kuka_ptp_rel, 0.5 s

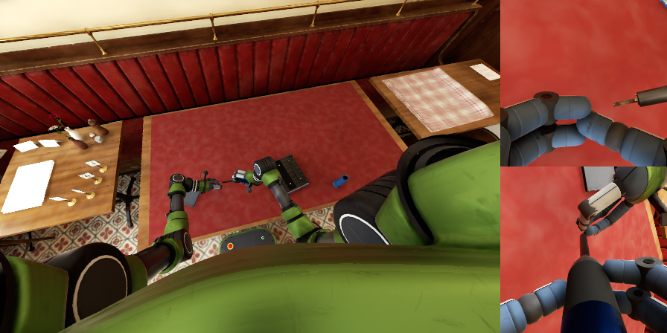R joints -14 -11 106 12 -92 -45, 429 -22 917, 33 71 -63, 38 51 77, 18, tips 0 -17 127, 12 21 131, -12 15 130. L joints 7 5 64 61 -99 25, 473 87 817, 27 -58 -76, -64 -70 31, 0, tips 0 4 129, 12 -4 130, -12 -4 131. Torso joints 752. Base. Camera 94 -14 1737, 43 -10 -90, -23 -97 0

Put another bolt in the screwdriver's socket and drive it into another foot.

R: PTP_REL {A1 3.66, A2 -0.71, A3 7.61, A4 -18.04, A5 -12.22, A6 -21.84}
R: GRIP(2.7)
L: PTP_REL {A1 5.37, A2 -0.01, A3 7.33, A4 -16.14, A5 -2.22, A6 8.51}
L: GRIP(2.9)
L: SET_thumb({thumb_x 0.0, thumb_y 5.1, thumb_z 1.0})
L: SET_index({index_x 0.0, index_y -4.7, index_z 0.0})
L: SET_middle({middle_x 0.0, middle_y -6.2, middle_z 0.3})
